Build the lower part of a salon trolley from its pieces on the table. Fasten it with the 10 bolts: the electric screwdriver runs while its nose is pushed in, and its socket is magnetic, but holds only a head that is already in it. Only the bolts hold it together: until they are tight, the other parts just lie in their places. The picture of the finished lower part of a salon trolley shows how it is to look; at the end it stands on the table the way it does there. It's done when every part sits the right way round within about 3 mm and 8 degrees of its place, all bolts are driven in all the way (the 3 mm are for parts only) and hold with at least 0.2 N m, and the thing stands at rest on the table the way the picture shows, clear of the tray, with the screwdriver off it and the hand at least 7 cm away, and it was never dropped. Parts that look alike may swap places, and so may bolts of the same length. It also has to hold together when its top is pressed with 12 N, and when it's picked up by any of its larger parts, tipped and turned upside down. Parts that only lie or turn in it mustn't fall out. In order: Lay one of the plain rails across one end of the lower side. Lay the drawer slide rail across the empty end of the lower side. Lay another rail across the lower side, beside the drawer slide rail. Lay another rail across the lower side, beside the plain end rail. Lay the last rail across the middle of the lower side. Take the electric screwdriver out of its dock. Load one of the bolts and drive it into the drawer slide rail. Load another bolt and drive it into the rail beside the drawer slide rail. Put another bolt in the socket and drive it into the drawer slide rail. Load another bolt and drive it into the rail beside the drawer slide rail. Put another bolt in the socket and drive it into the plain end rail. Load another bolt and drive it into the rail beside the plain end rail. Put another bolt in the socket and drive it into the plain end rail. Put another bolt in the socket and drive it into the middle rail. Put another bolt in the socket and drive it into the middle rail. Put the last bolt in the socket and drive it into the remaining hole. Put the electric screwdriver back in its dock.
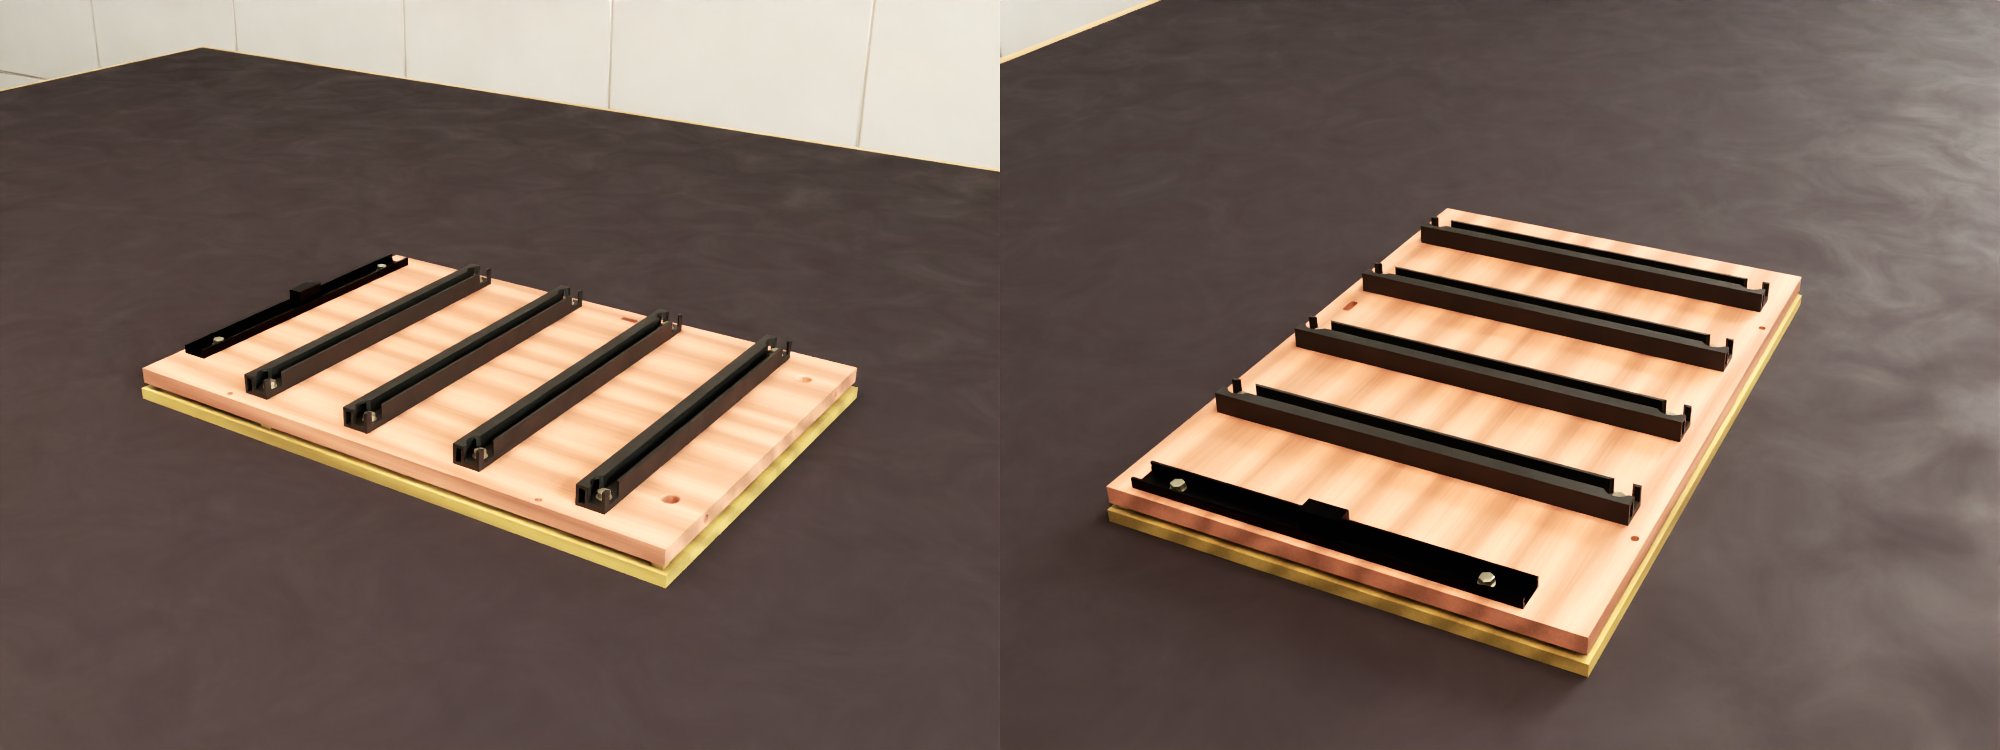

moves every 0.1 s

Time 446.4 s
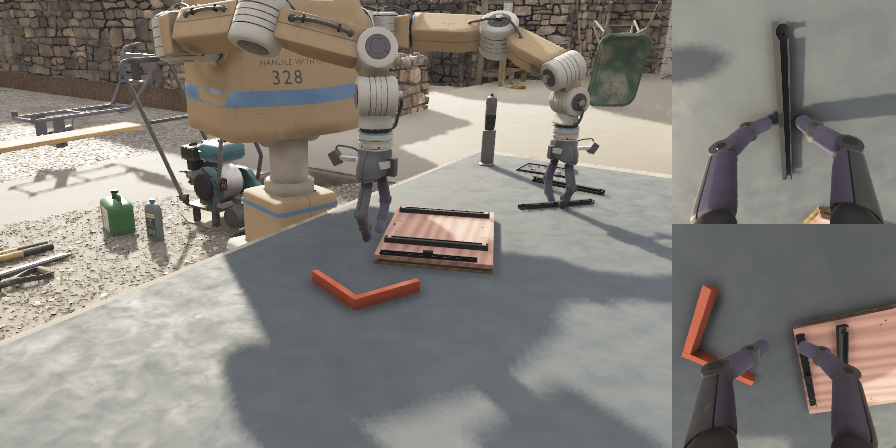C519 R519590508500600500547500588032t500475646i500524646e469502522 L634605600500600499523500403027t500522646i500478646e599511636

Lt500495500
Lt500495500i500505500
Lt500495500
Lt500494500i500505500
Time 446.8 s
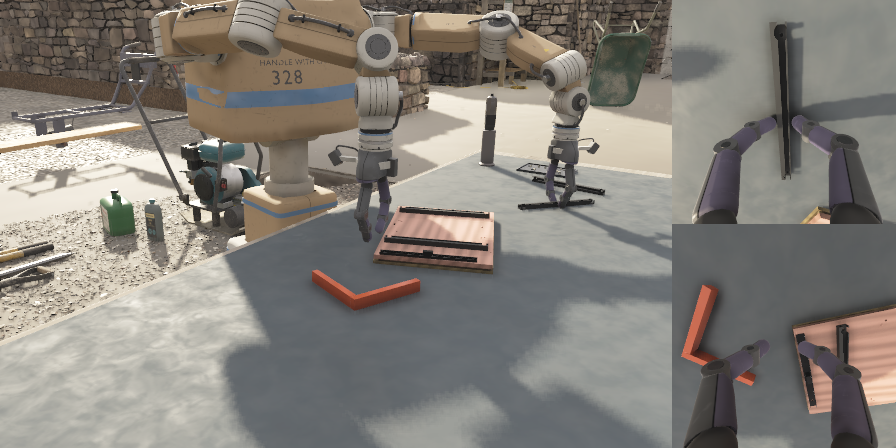C519 R519590507500600500547500588032t500475646i500524646e469502522 L634604599500600499523499403018t500518646i500483646e599511636

Lt500494499i500505500
L497500502t500494499i500505500
Lt500498499i500501499
Lt500487494i500518491
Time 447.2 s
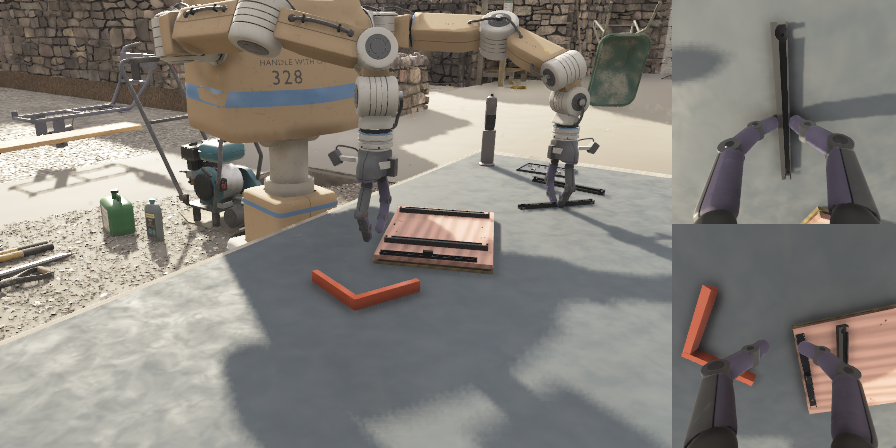C519 R519590508500600500547500588032t500475646i500524646e469502522 L634604599500600499523499403011t500514646i500486647e599511636

Lt500475486i500534479
Lt500468480i500543469
hold
Li500542470
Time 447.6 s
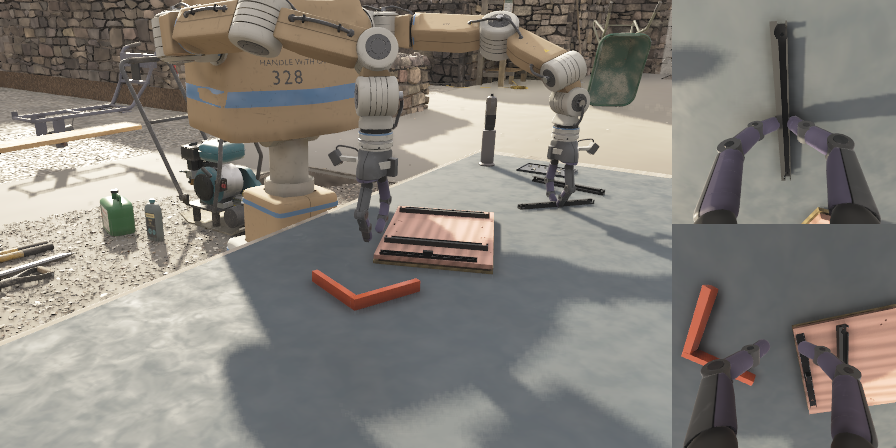C519 R519590508500600500547500588032t500475646i500524646e469502522 L634605600500600499523499403007t500512645i500488645e599511636

Lt500471482
hold
L498498501
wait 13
L497493501
L497486501
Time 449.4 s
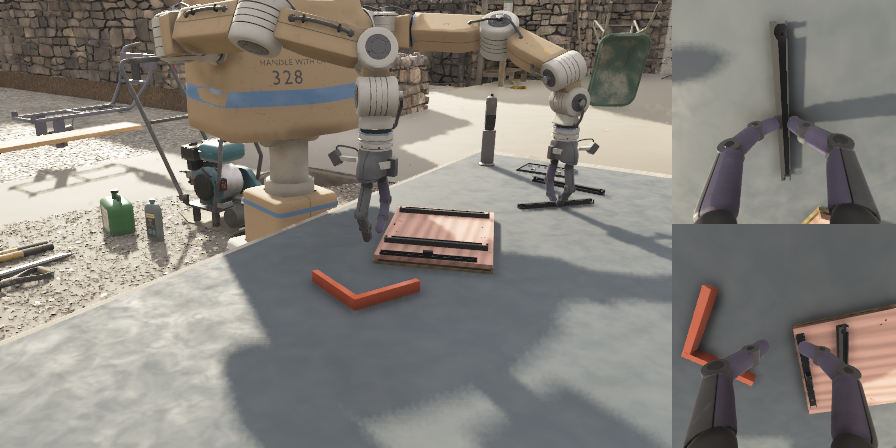C519 R519590507500600500547500588032t500475646i500524646e469502522 L633604600500600500523500403007t500511645i500488645e599511636

L494474498500497500500
L488464496500493500500
L478464490500481500500
L468470484501468500500e497485496
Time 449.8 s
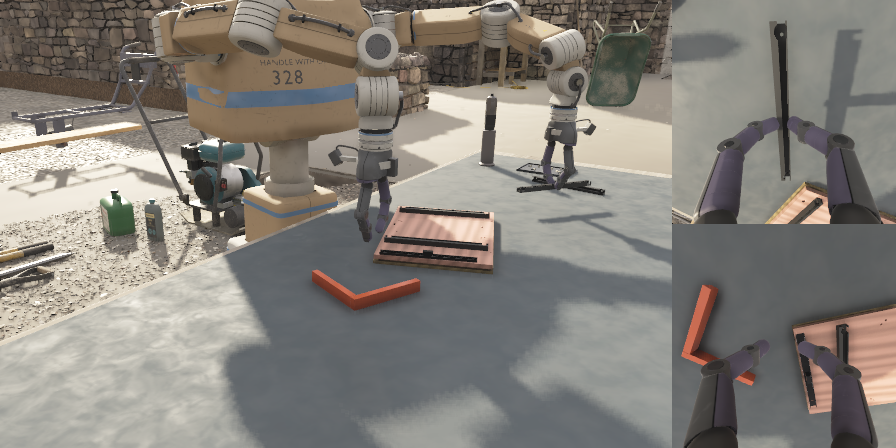C519 R519590507500600500547500588032t500475646i500524646e469502522 L631593598500600499531499405007t500511645i500488645e600503640

L461479480501459501500e495485490
L455483478500455501500e494485488
L452489475500454501500e492488483
L452495473501453501500e489494476
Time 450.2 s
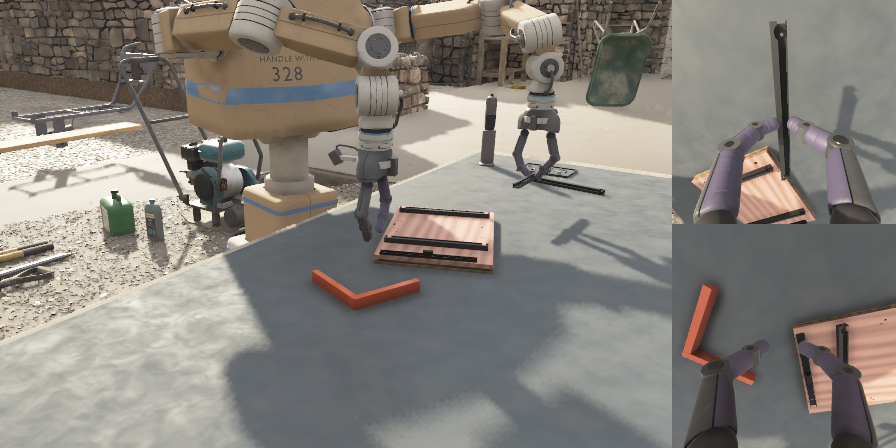C519 R519590508500600500547500588032t500475646i500524646e469502522 L612585587500600499584499445007t500511645i500488645e598497636

L454496472501453501500e487496473
L454495473500453501500e486497474
L452495474500453501500e485496473
L451495475500452501500e482497471
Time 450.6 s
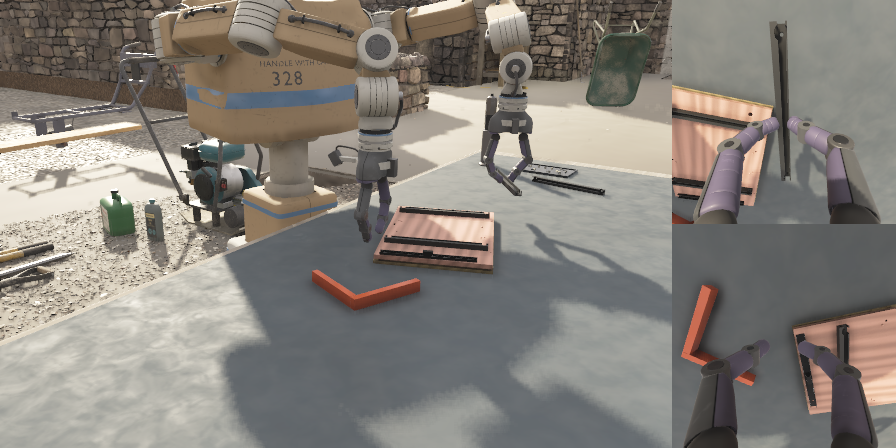C519 R519590508500600501547500588032t500475646i500524646e469502522 L593584575500600500600500510007t500511645i500488645e593495626

L451494473500452500500t500471483e479497469
L450497473500453500500e475498468
L450497472499453500500e472499468
L452502475500454501500e472503470
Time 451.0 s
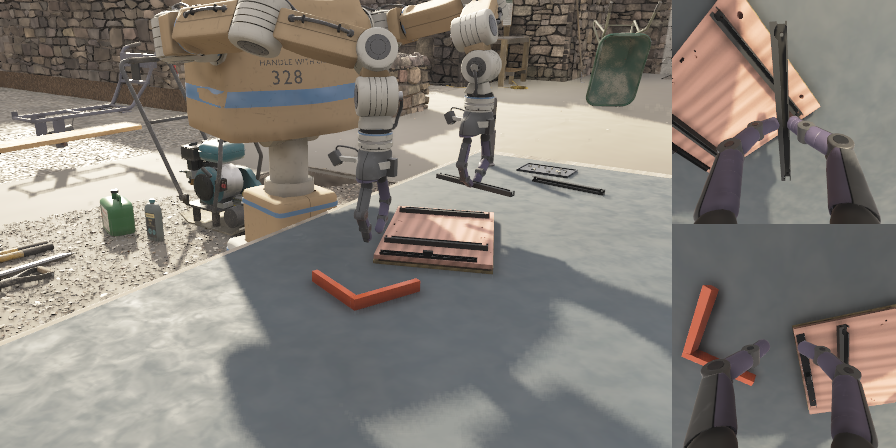C519 R519590507500600500547500588032t500475646i500524646e469502522 L572583563501600500571500571007t500511645i500488645e583493613

L458508479500457501500i500543469
L467515482500464500500
L476523488499476500500
L486526493499489500500
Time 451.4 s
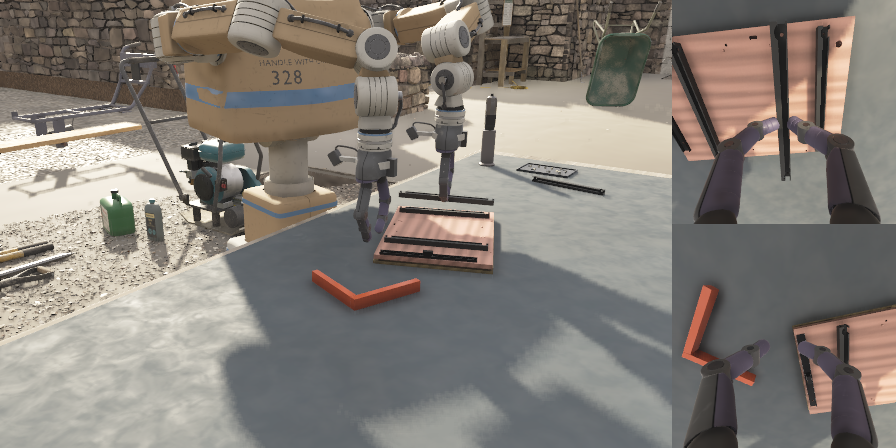C519 R519590507500600501547499588032t500475646i500524646e469502522 L558589555500600500527500596007t500511645i500488645e573500603

L494521497
L498513499
L500507501
hold
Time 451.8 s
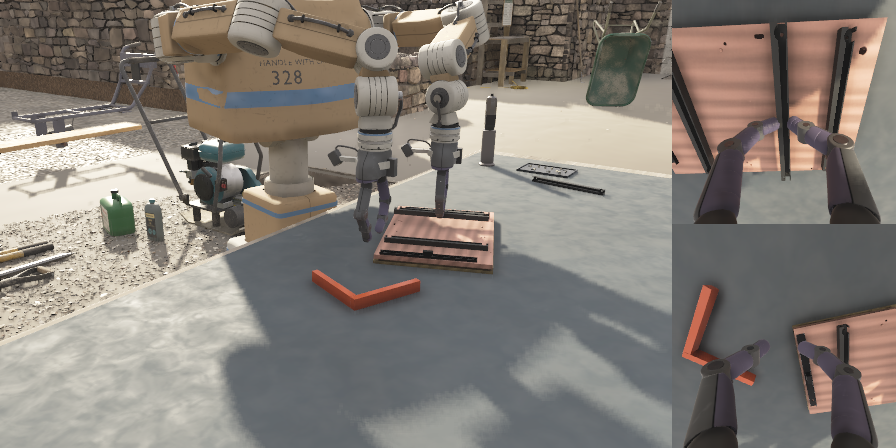C519 R519590507500600500547499588032t500475646i500524646e469502522 L556596554500600500524500597007t500511645i500488645e572505601

L500500501
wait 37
Li500543468
hold
hold
hold
hold
Lt500472483
hold
hold
hold
hold
hold
hold
hold
hold
hold
hold
hold
hold
hold
hold
hold
hold
hold
L499500502
L500501502
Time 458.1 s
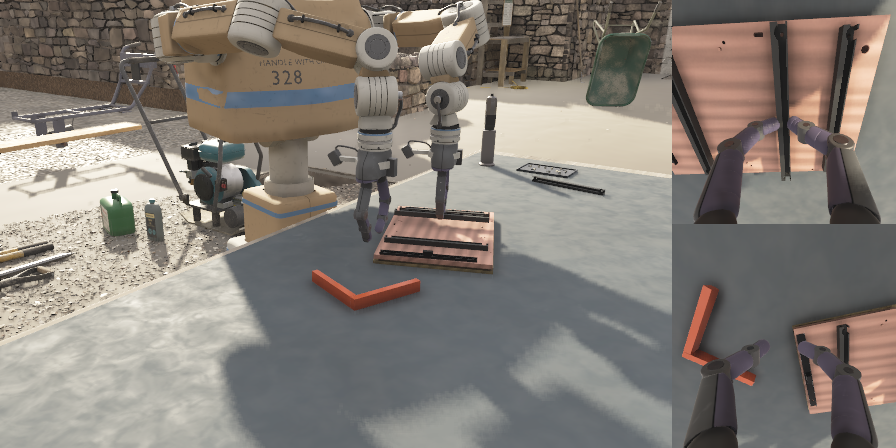C519 R519590507500600500547499588032t500475646i500524646e469502522 L557597554500600500524500597007t500511645i500488645e572505601

L500503503
L500505503499499499500t500472484
L500505503
L500504502
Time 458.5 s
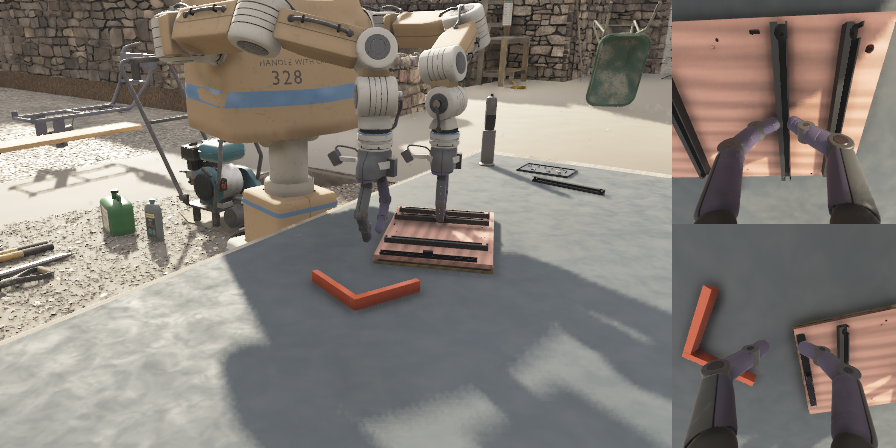C519 R519590507500600501547499588032t500475646i500524646e469502522 L557600554501600499523501597007t500511645i500488645e572507602

L499503502
hold
L499500501
hold
hold
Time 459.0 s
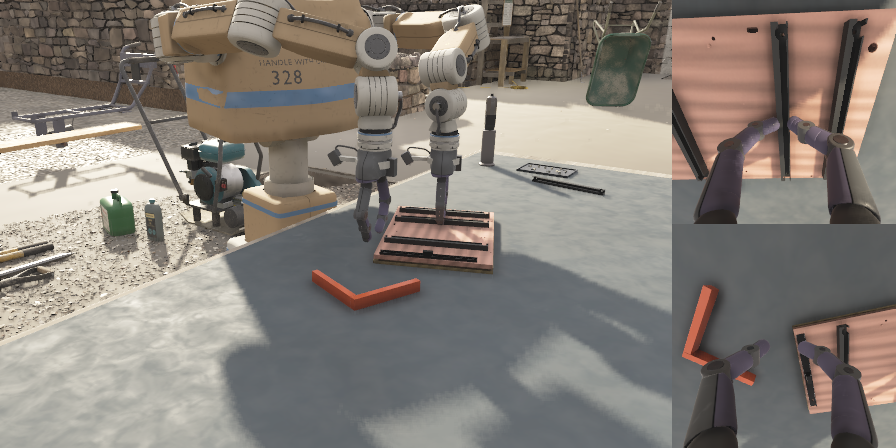C519 R519590507500600501547499588032t500475646i500524646e469502522 L557600554501600499523501597007t500512645i500488645e572507602

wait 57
Lt500485493i500525487
Lt500499500i500501500
Lt500502500i500498500
Lt500504500i500497500
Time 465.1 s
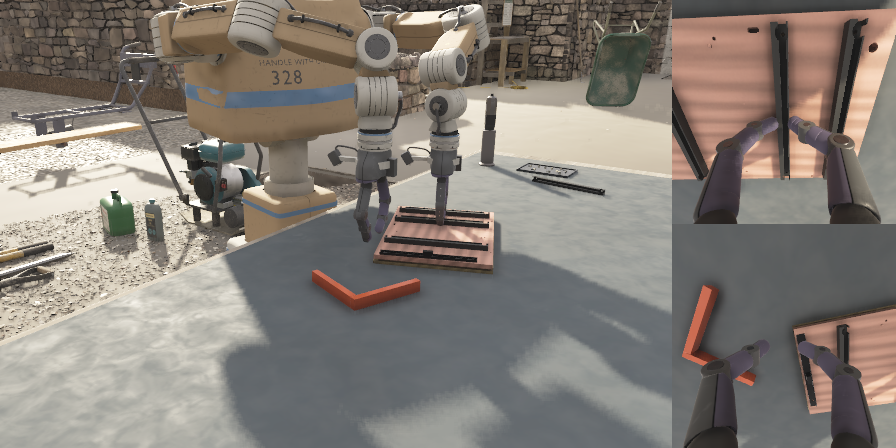C519 R519590507500600501547499588032t500475646i500524646e469502522 L557600554501600499523501597011t500513645i500485646e572507602

hold
hold
Lt500503501
Li500499500
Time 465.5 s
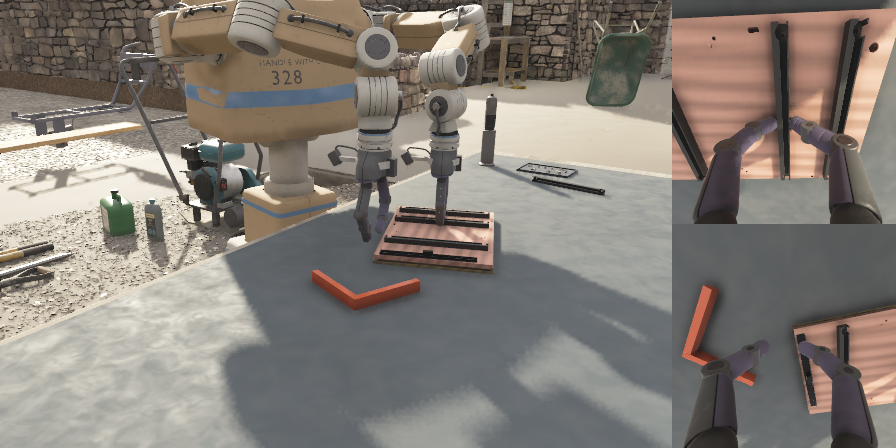C519 R519590507500600501547499588032t500475646i500524646e469502522 L557600554501600499523501597013t500515644i500484645e572507602

Lt500509501i500493500
L500500502t500512502i500491501
L500499502t500513502i500492501
L500497502t500512502e499496499
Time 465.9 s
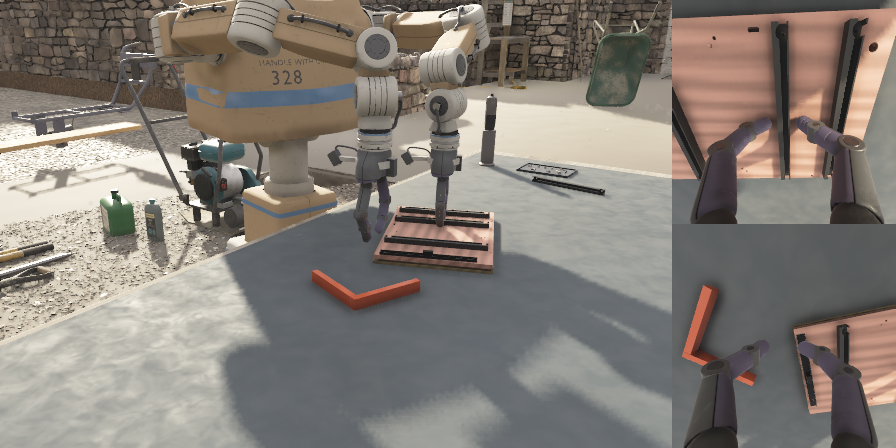C519 R519590507500600501547499588032t500475646i500524646e469502522 L557600554501600499523501597028t500522645i500477646e572507602

L500492502
L499486502t500505501i500500501
L499480501t500499500
L500481502t500495499i500501500
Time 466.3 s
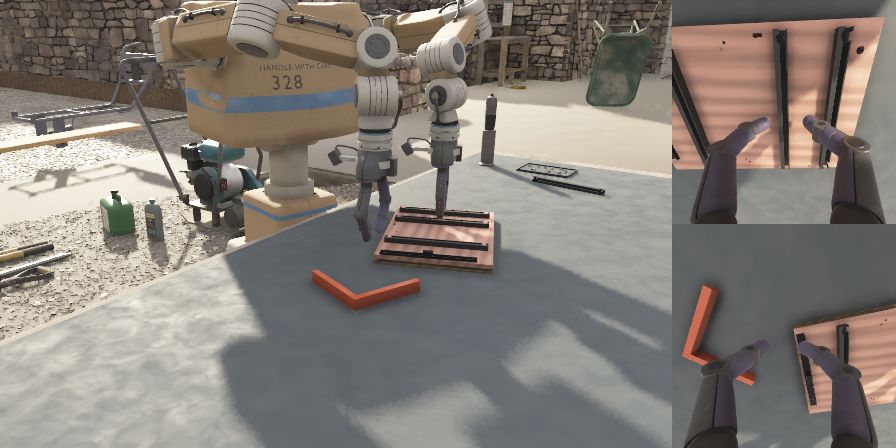C519 R519590507500600500547499588032t500475646i500524646e468503522 L557595554501600499524501597037t500530647i500476647e573503602

L501484502t500494500
L500488501t500496500
L499493500t500498500
hold
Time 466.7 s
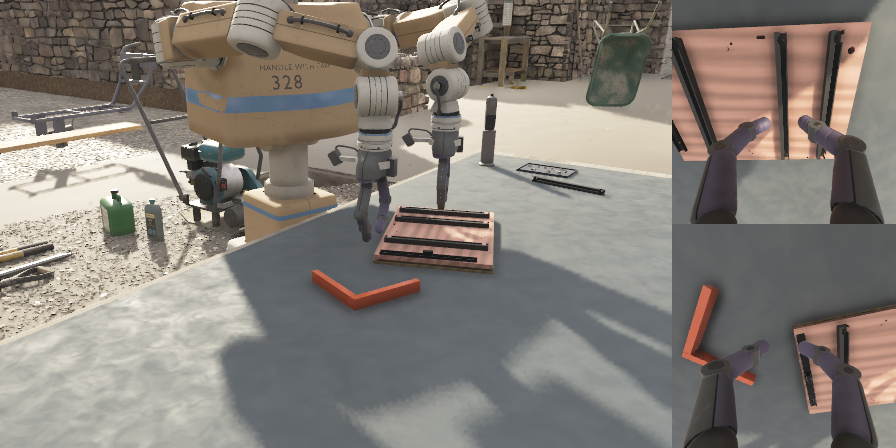C519 R519590507500600501547499588032t500475646i500524646e469503522 L557591554501600499524501597032t500525646i500477647e573500603

L500498501
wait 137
L501498503500501500500t500498499i500503499
L505498507t500493498i500509497
L511497513500502500500t500489497i500516495
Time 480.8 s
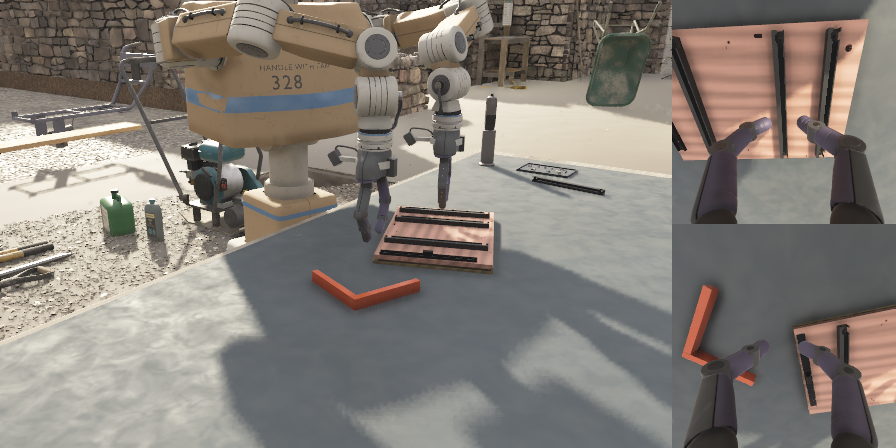C519 R519590507500600501547499588032t500475646i500524646e469503522 L558590555501600499524501597026t500522645i500479646e574500604

L518496520500503500500t500487496i500518494
L526496527500505500500t500504502i500494503
L534497533500506500500
L538497535501506500500
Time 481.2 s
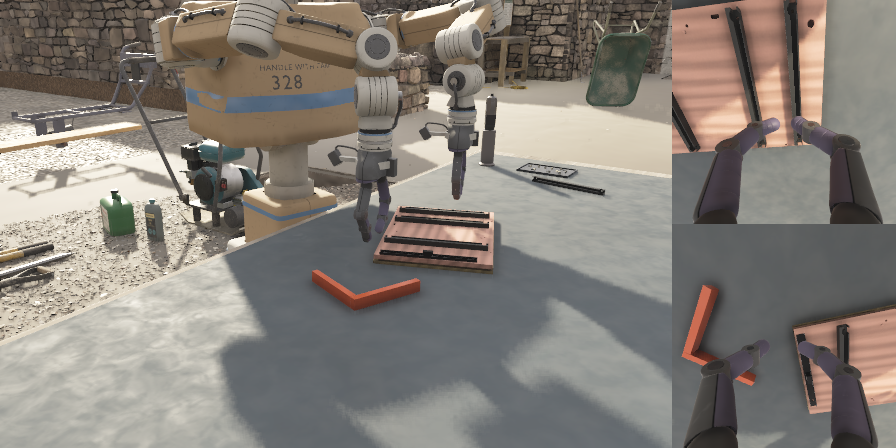C519 R519590507500600501547499588032t500475646i500524646e468503522 L569590565501600498531501595018t500519645i500484645e585498614

L539497536501506500500i500494501e524494534
L536497535501507500500
L535497535500507500500t500501500
L536498535500506500500
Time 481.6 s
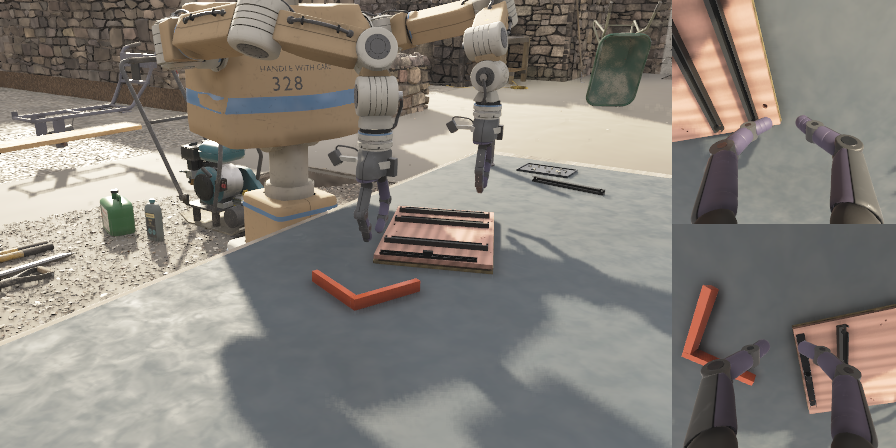C519 R519590507500600500547500588032t500475646i500524646e468503521 L585589580500600498540501592027t500522646i500478647e595496630

L538499535501506500500
L538498535501506500500
L538497535501506500500e509497531
L538497536501506499500
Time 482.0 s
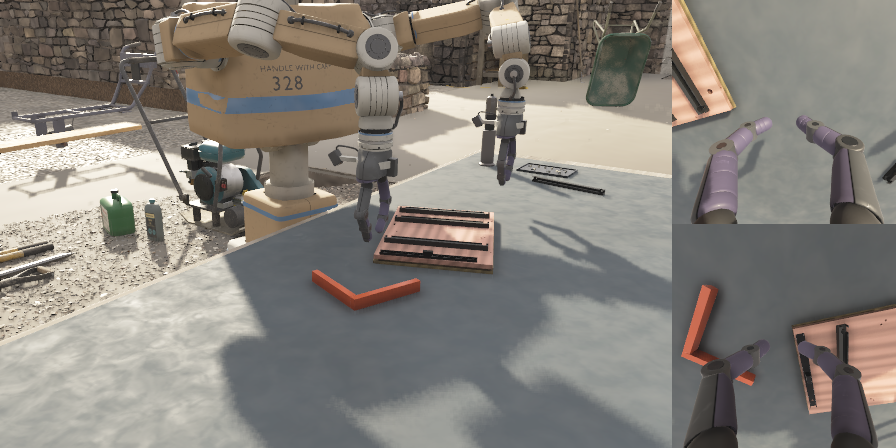C519 R519590508500600501547500588032t500475646i500524646e469503522 L602589595499600499548501588028t500523646i500478647e600496646

L539498535500507499500
L540498536500507499500
L537496535501506499500
L535496535501506499500
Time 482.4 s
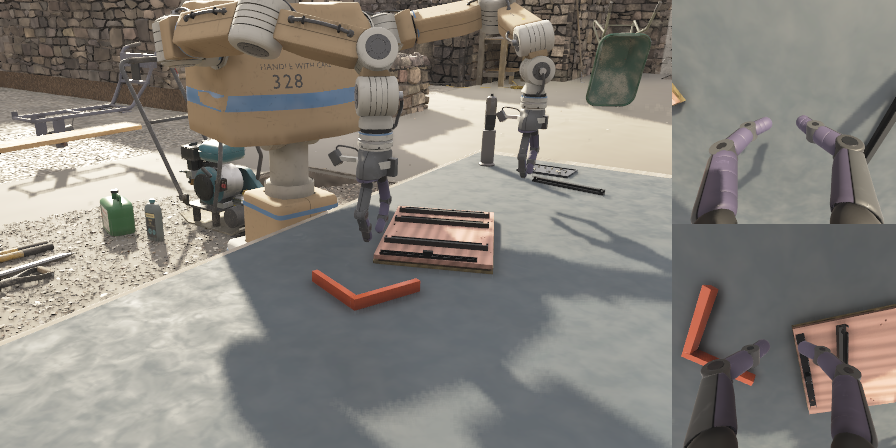C519 R519590508500600500547500588032t500475646i500524646e469503522 L619588610500600499556501583028t500523646i500478647e602497659

L535495534500506499500
L536496534500507499500
L537498535501507500500
L537499534501506499500
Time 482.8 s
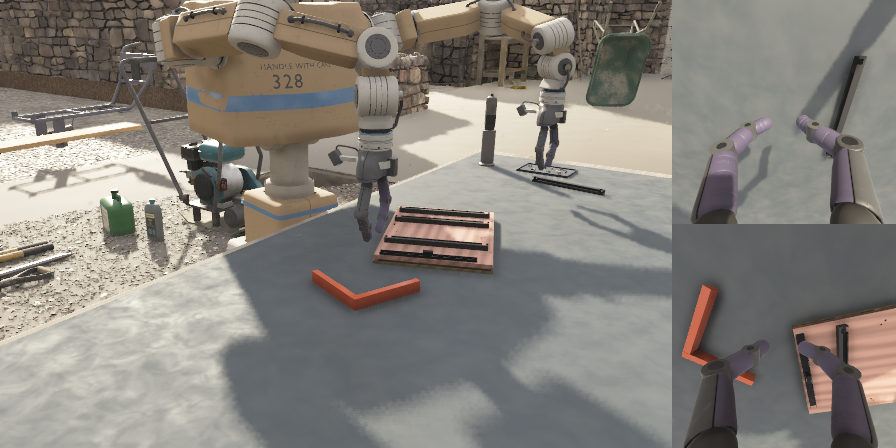C519 R519590508500600500547500588032t500475646i500524646e468503522 L634588625499600499564501577028t500523646i500478647e603498665

L537501534501506499500e502510495
L534503533501506499500
L529508529501505499500
L521511520500504499500e502519482
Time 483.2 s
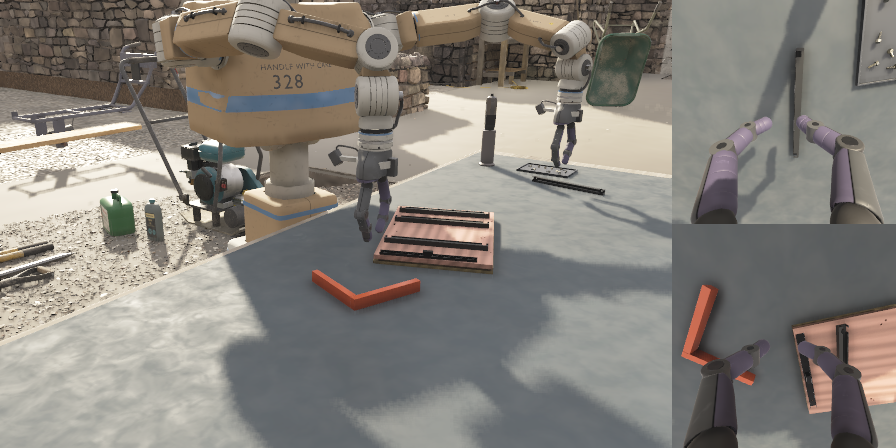C519 R519590508500600500547500588032t500475646i500524646e468503521 L649590639499600500570501572028t500523646i500478647e603502663

L511513511
L502510504
L499504501
hold
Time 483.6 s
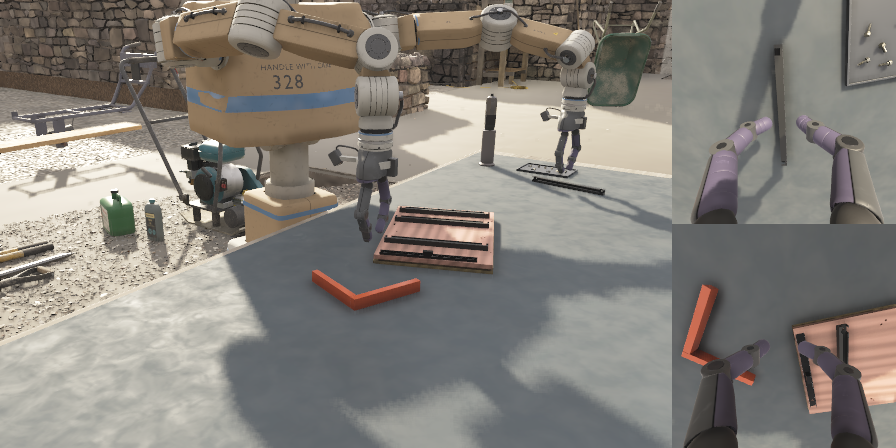C519 R519590508500600500547500588032t500475646i500524646e468503521 L653594642499600500571501570028t500523646i500478647e604507660

hold
hold
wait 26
L497501499
L496505498
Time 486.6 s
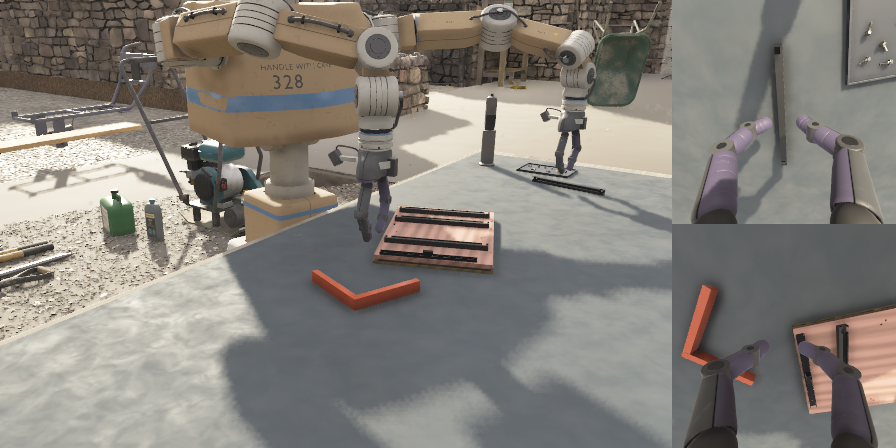C519 R519590508500600500547500588032t500475646i500524646e468503521 L653595641500600500571501570028t500523646i500478647e604507660

L496511497
L496517497501501499500e500516493
L496517498
L496513500
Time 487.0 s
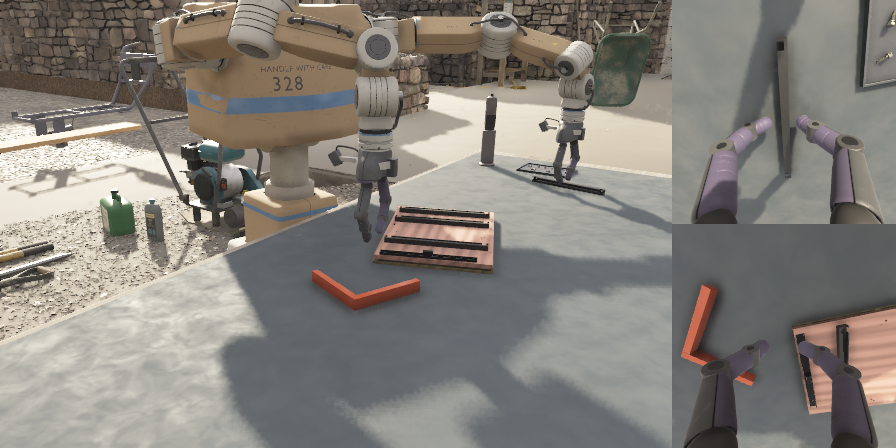C519 R519590508500600500547500588032t500475646i500524646e468504521 L652602640500600501572499570028t500523646i500478647e604512659

L497506501
L497504501
hold
hold
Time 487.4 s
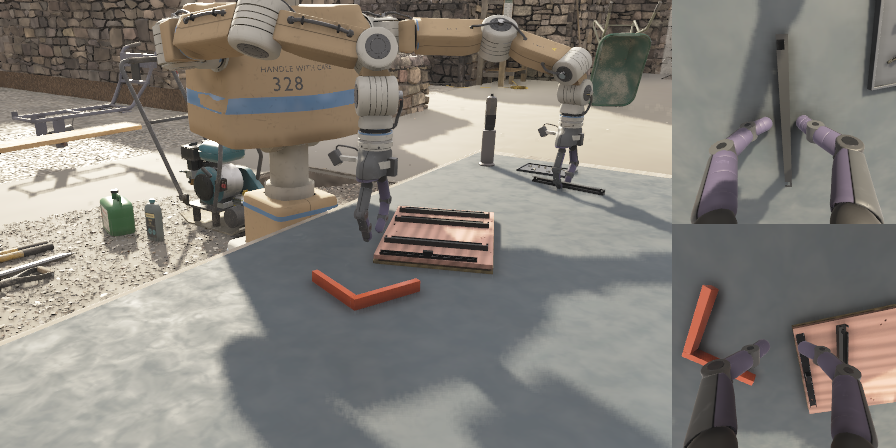C519 R519590508500600500547500588032t500475646i500524646e468504521 L652605640500600501572499570028t500523646i500478646e604513659

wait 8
L498499500
Li500499501
L498500500
Lt500495500i500504500
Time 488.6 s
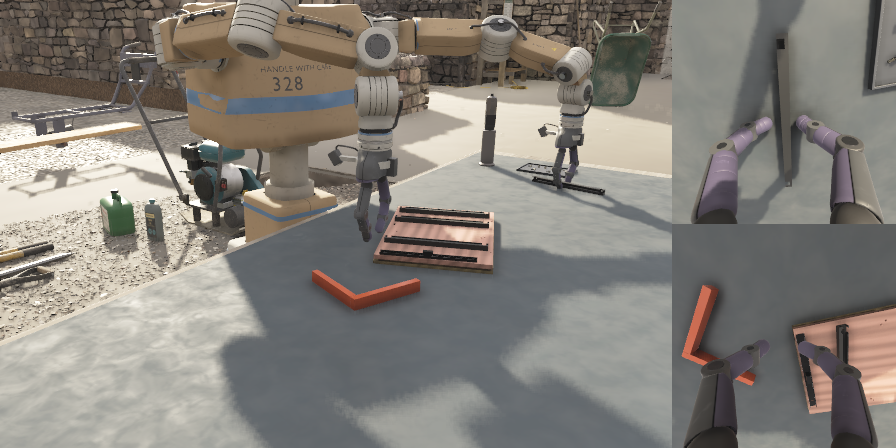C519 R519590508500600500547500588032t500475646i500524646e468504521 L652605640500600501572499570028t500523646i500479646e604514658

Li500505500
L498500501t500494500
Lt500494500i500505500
L497499501i500505500
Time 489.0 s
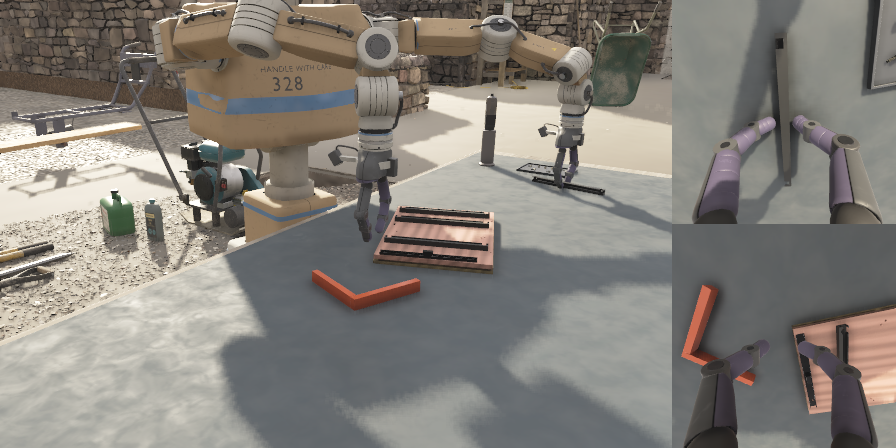C519 R519590508500600500547500588032t500475646i500524646e468504522 L652604640501600501572499570019t500518646i500483646e604514659

Lt500494499i500505500
Lt500494499i500505500
Lt500494500i500505500
L497499500i500505500
